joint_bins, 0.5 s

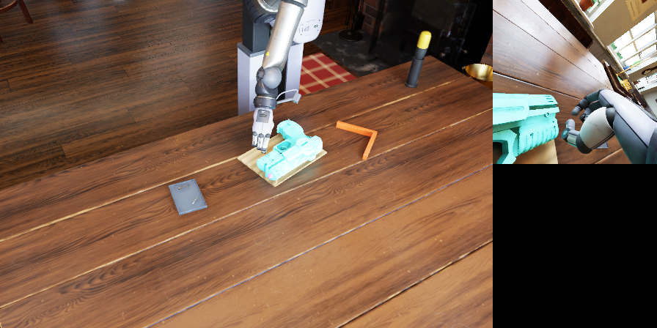R joints 135 2 -34 113 -29 15 53, 469 -399 87, 3 -5 -100, 76 -65 5, 3, tips 15 28 91, 15 51 92, 5 37 62, -8 34 55. Torso joints 699. Base. Camera 1262 -931 884, -64 38 -67, 51 86 1

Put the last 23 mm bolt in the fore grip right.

111 102 124 114 177 78 164 10 128 128 128 128 128 128 128 128 128 128 128 128 128 128 128 128
